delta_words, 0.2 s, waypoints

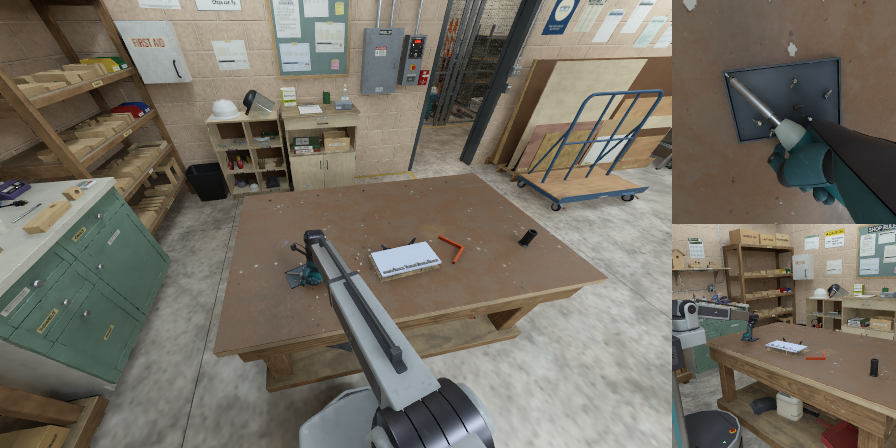R -126 851 526, -25 47 -85, 25 88 41, 0, tips 36 65 102, 19 31 73, 5 28 74, -9 26 68, -20 27 69. Base. Camera 872, 0 67 74, 100 0 0

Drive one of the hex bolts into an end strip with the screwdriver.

R left 1 tipaway 0t499504498i501498492m500500500r500500492l503501483 B500500500
